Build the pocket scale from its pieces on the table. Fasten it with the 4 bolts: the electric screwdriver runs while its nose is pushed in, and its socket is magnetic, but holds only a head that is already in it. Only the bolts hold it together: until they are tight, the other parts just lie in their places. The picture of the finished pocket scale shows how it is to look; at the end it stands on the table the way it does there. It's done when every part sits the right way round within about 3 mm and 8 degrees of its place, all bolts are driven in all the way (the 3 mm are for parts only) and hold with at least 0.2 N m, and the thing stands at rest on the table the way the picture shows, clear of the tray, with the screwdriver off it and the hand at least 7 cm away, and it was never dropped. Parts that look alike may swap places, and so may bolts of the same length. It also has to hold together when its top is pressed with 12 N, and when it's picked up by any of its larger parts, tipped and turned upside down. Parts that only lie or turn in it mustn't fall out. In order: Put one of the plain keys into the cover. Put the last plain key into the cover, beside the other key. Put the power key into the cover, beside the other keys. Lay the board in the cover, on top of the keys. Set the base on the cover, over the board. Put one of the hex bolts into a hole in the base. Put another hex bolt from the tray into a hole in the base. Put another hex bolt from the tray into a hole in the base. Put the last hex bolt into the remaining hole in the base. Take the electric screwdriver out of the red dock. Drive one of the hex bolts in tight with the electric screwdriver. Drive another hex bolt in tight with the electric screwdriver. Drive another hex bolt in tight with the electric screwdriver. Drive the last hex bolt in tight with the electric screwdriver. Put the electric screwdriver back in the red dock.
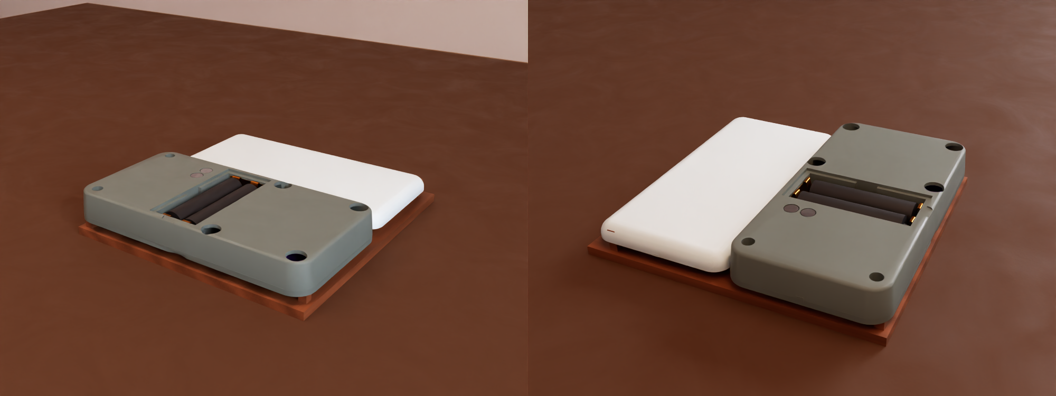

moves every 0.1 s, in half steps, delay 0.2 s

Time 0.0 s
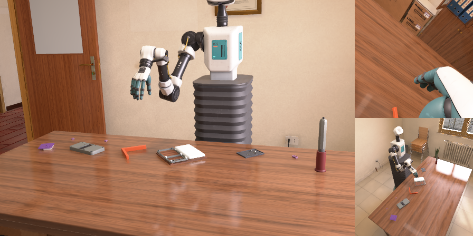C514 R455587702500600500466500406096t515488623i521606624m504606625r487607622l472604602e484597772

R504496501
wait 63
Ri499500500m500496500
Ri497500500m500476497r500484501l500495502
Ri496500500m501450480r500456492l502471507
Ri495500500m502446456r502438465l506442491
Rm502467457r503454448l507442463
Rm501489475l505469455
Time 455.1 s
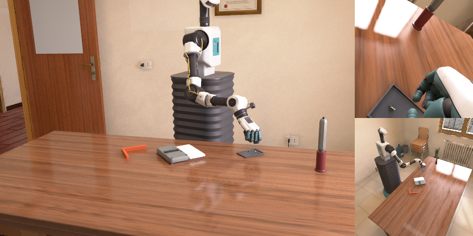C514 R585651689500600499556499417003t518533607i518560608m507543574r490540566l479539560e520600771

R509530507500488500500
R507522505
R503516505
R501516504
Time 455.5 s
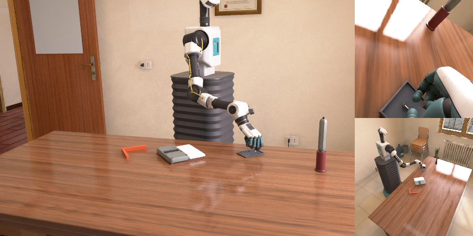C514 R587660691500600499564500424003t518533607i518560608m507543574r490540566l479539560e523601772

R500510502
R500502502500498500500
hold
hold
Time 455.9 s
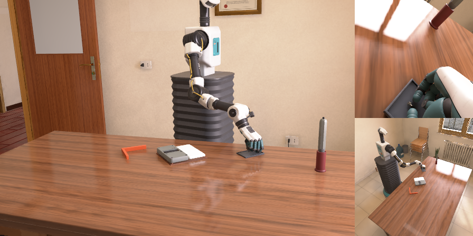C514 R588663691500600499565500424003t518533607i518560608m507543574r490540566l479539560e525601773

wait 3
R500498502
R500500502
R500500502
R500500502
R502500502
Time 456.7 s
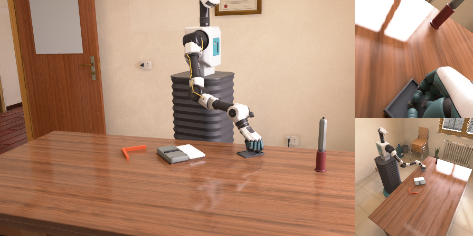C514 R588664691500600499565500424003t518533607i518560608m507543574r490540566l479539560e525601772

R502502502
R500496502
hold
Ri500501500
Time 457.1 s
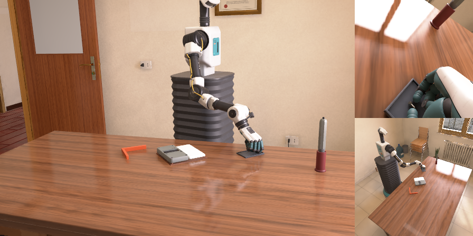C514 R588664691500600499565499424003t518533607i518560607m507543574r490540566l479539560e525601772

hold
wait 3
R502498502
Rt500502500i500498500
Rt500505500i500496501
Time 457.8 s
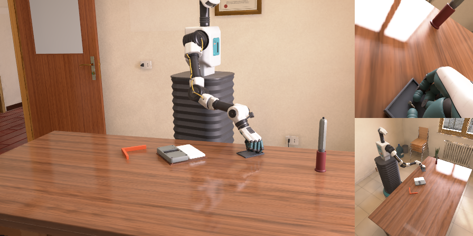C514 R588664691500600499565500424004t518533607i518561608m507543574r490540566l479539560e525601772

hold
Ri501495500
Ri501495500
Rt500501500i501495500
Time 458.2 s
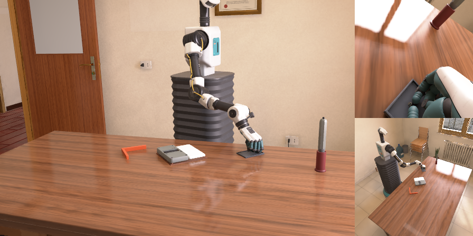C514 R588664691500600499565499424000t518538607i518557608m507543574r490540566l479539560e525601772

Rt500501500i500496500
Rt500504500
Rt500501499i500499500
Rt500503497i500497498m500500498r500500498l500500498
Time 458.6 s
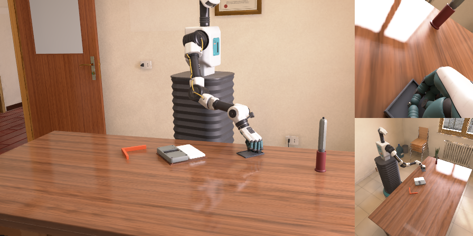C514 R588664691500600499565499424000t518539607i519552608m507543574r490540566l479539560e525601772

Rm500500497r500500497l500500497
Rt501504498i501496498m500500497
Rm500500497r500500497l501500497
Rm500500497r500500497
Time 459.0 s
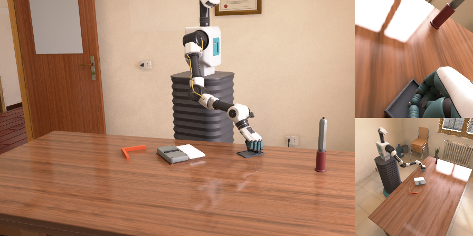C514 R588664691500600499565500424000t517538606i519552607m507543572r490540564l479539557e525601772

Rt500504498m500500497l500501498
Rm500500497r500501497l500501498
hold
Rm500501498l500501499
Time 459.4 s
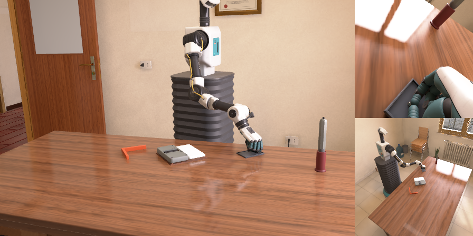C514 R588664691500600499565500424000t518539606i520552608m507543568r490540561l479539555e525601772

Rr500501499l500501499
hold
Rr500501499
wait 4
R500496502
R502494502
R502488502
